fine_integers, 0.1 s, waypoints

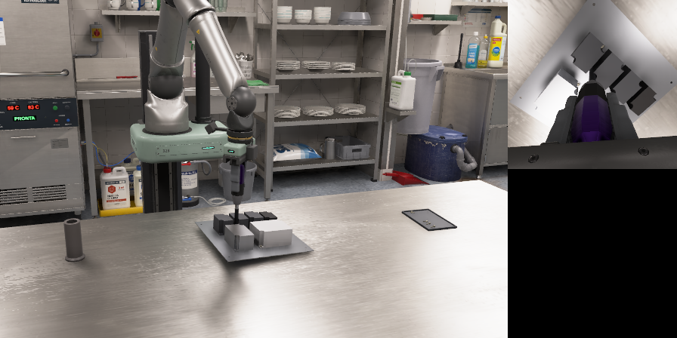R 501 108 156, -2 -2 -100, -77 64 0, 31. Base. Camera 1755 -285 595, -90 31 -29, 32 95 2
50138,10762,15599,13301,-28174,214,3067,0,0,0

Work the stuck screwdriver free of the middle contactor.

50131,10837,16251,13379,-28304,-74,2072,0,-26,-1
